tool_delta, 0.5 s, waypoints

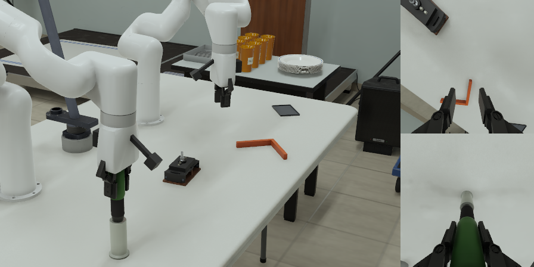R -175 602 1188, -6 100 2, -47 -1 -88, 37. L 81 599 1795, 0 100 0, -36 0 93, 40. Camera 786, 1 37 93, 100 -2 0

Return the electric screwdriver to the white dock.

R500500499500500500525 L500500500
